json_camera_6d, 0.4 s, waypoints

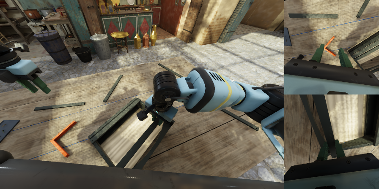R 68 117 426, 1 66 75, -75 -49 44, 23. L -415 -19 384, 0 65 76, 100 5 -5, 46. Base. Head 4 49. Camera 534, 0 -66 -75
{"right": {"position": [0.068, 0.117, 0.426], "rotation": [-0.660, 0.566, -0.495, -0.752, -0.490, 0.442], "gripper": 0.023}, "left": {"position": [-0.415, -0.019, 0.384], "rotation": [0.073, -0.754, 0.652, 0.997, 0.055, -0.048], "gripper": 0.046}, "base": [0.000, 0.000, 0.000], "head": [0.071, 0.852]}

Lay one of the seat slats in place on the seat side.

{"right": {"position": [0.075, 0.122, 0.436], "rotation": [-0.659, 0.564, -0.497, -0.752, -0.490, 0.441], "gripper": 0.000}, "left": {"position": [-0.414, -0.019, 0.384], "rotation": [0.070, -0.754, 0.653, 0.998, 0.052, -0.047], "gripper": 0.046}, "base": [0.000, 0.000, 0.000], "head": [0.071, 0.852]}
